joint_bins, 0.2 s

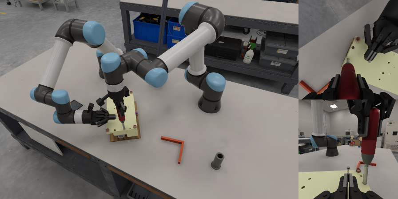R joints 5 40 86 45 24 8, 531 -21 145, -49 87 -7, 87 49 1, 2. L joints 24 15 88 102 90 -8, 542 59 248, -1 0 -100, -53 -85 1, 33. Camera 1020 484 911, -63 -35 -69, -46 89 -2

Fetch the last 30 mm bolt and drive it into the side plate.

128 128 128 128 128 128 0 128 127 128 127 128 128 71
